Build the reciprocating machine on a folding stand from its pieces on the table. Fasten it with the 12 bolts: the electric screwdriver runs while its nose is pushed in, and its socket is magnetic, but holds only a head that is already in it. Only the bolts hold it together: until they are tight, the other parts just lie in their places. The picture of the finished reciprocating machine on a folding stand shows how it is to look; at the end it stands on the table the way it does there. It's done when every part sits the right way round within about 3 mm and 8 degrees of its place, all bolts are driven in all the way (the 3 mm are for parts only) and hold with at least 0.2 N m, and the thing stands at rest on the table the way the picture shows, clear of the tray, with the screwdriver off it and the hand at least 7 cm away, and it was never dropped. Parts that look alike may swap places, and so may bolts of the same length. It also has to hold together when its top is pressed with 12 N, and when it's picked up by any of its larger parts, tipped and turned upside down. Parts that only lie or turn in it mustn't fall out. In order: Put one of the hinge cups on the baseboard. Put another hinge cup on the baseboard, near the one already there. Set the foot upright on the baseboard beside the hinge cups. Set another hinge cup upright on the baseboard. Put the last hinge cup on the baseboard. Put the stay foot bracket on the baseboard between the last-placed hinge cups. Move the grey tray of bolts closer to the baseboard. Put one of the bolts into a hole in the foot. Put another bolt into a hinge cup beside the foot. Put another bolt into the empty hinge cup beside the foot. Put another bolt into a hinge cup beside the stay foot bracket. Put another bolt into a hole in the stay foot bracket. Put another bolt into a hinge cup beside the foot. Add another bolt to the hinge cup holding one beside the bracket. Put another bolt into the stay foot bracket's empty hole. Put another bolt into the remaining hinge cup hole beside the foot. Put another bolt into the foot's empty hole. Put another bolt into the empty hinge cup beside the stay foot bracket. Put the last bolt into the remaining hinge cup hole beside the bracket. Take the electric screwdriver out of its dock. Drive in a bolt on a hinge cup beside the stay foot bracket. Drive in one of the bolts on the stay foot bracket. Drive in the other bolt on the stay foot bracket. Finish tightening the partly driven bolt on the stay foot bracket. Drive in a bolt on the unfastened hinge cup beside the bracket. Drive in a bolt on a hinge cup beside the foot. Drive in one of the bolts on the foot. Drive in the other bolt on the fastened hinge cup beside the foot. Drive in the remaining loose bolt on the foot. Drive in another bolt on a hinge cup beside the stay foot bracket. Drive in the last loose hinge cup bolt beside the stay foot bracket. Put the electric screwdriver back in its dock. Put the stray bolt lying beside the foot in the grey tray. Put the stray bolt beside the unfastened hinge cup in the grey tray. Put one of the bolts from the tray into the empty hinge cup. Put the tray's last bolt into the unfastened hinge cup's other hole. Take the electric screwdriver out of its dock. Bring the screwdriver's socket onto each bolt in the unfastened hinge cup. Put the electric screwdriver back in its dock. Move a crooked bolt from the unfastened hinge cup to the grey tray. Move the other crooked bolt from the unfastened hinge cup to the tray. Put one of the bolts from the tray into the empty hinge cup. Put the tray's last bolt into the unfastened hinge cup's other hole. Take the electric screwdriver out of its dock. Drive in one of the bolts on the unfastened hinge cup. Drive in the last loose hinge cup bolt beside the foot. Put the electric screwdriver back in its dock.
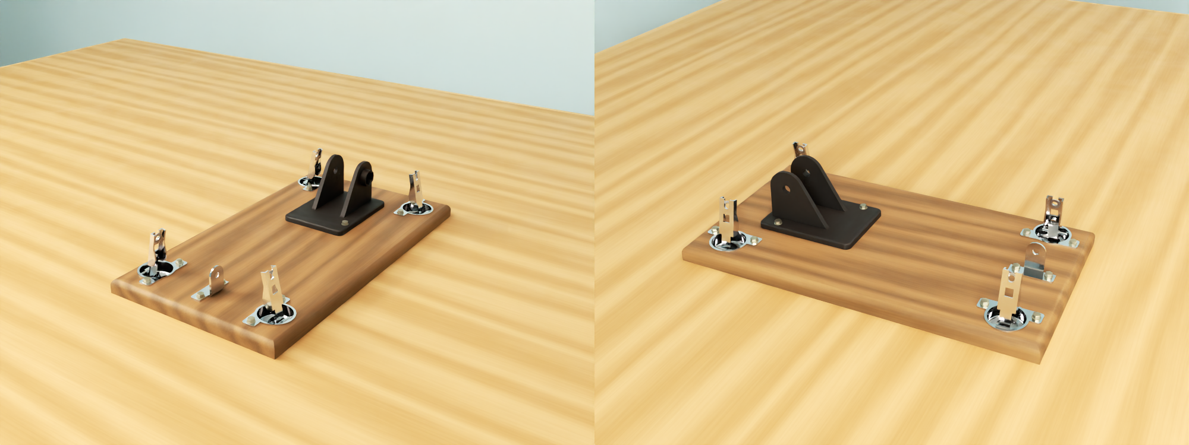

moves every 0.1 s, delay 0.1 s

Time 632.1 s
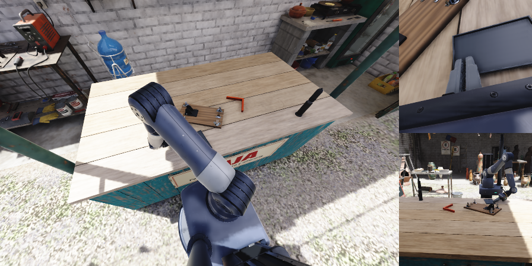C556 R488674363575549544551500414005e466565320

R505476501500500501500
R508468503499500502500
R514463507497500505500
R519462510495501509500
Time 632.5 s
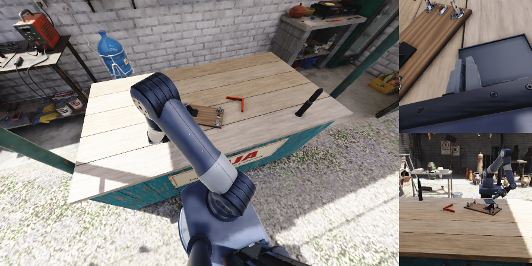C556 R490663364573552544551500414005e472557317

R523467512493501513500
R524475512492500515500
R523481511491500515500
R521485511491501516500
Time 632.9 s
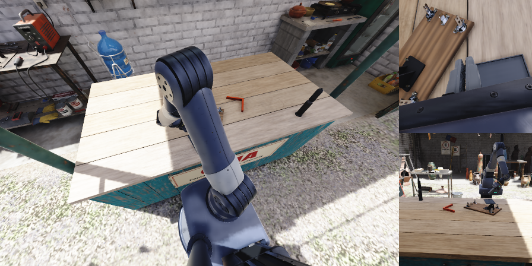C556 R500650369561570536551501414005e492540312

R520489511491501516500
R520490511491500516500
R520493511491500516500
R520495511492500515500
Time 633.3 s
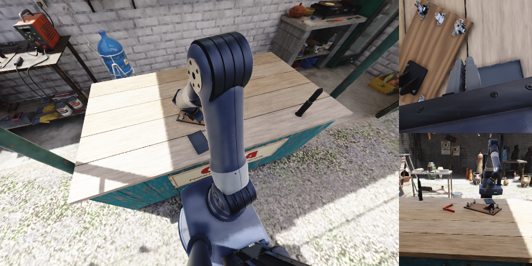C556 R508645374542587525550501413005e508533308

R520497511491501515500
R519498510491501515500
R519500510491500515500
R520502509491500515500
